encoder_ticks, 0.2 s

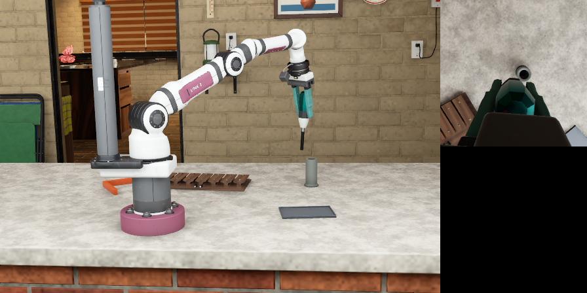R joints 44 59 24 -26 98 -33, 449 -415 244, 23 -13 -97, -66 -75 -5, 33. Camera -1460 -347 487, 98 11 -18, 11 -99 -2
2552,2724,2320,1754,3161,1675,33

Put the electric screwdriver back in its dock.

2557,2755,2287,1722,3135,1717,0
